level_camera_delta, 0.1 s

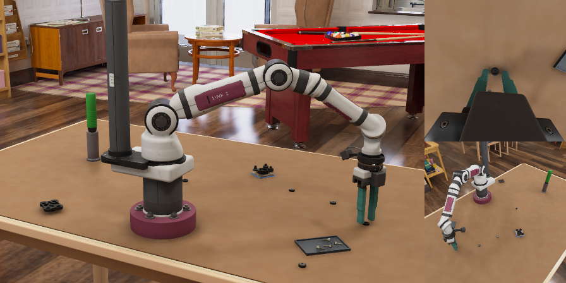R 409 680 1608, 0 100 0, -84 0 -54, 27. Camera 701, 0 28 96, 100 -1 0

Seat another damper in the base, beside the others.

R501506500500500500500
